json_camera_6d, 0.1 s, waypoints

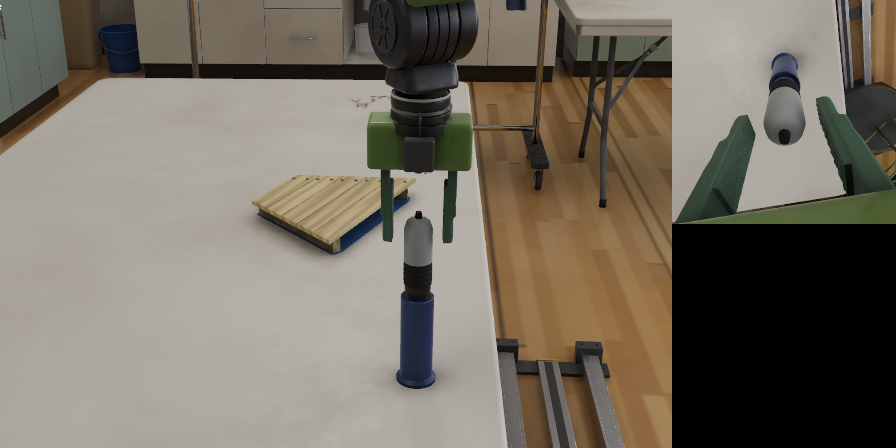R 93 14 1062, 2 92 40, 99 3 -10, 56. Base. Camera 1381, -2 -92 -39
{"arm": {"position": [0.093, 0.014, 1.062], "rotation": [0.100, -0.396, 0.913, 0.995, 0.026, -0.098], "gripper": 0.056}, "base": [0.000, 0.000, 0.000]}

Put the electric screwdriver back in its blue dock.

{"arm": {"position": [0.092, -0.021, 1.048], "rotation": [0.102, -0.395, 0.913, 0.995, 0.027, -0.099], "gripper": 0.056}, "base": [0.001, 0.000, 0.000]}
